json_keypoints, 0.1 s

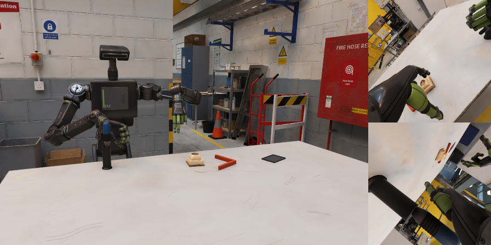R 584 -67 144, 95 -22 -22, 18 97 -19, 0, tips 65 95 81, 23 80 105, 5 84 111, -13 78 106, -32 69 91. L 500 267 163, 0 1 -100, -97 26 0, 96, tips 15 11 123, 23 -104 125, 6 -104 125, -10 -40 66, -21 -40 60. Base. Camera 1832 -188 468, -92 35 -19, 35 94 1
{"right": {"points": [469.6, -40.4, 171.0, 581.8, -76.5, 146.3, 585.4, -57.1, 142.5], "thumb": [65.0, 94.6, 80.5], "index": [23.0, 80.5, 105.2], "middle": [4.9, 84.1, 110.9], "ring": [-13.1, 78.2, 106.0], "little": [-31.9, 68.6, 91.2]}, "left": {"points": [500.3, 266.8, 282.6, 444.5, 282.6, 162.6, 556.5, 252.3, 162.7], "thumb": [14.6, 10.7, 123.3], "index": [23.3, -104.0, 124.8], "middle": [5.9, -104.0, 125.3], "ring": [-9.6, -40.1, 65.8], "little": [-20.8, -39.6, 59.6]}, "base": [0.0, 0.0, 0.000]}

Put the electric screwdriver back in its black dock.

{"right": {"points": [457.8, -10.0, 168.9, 570.0, -46.0, 144.2, 573.6, -26.6, 140.4], "thumb": [64.3, 95.0, 80.4], "index": [23.0, 80.4, 105.1], "middle": [4.9, 83.8, 111.0], "ring": [-13.6, 78.8, 105.8], "little": [-32.2, 68.4, 91.3]}, "left": {"points": [500.3, 266.6, 282.4, 444.7, 282.5, 162.4, 556.6, 252.1, 162.5], "index": [24.0, -103.5, 125.4], "middle": [6.1, -104.6, 124.7], "little": [-20.6, -39.5, 59.7]}}
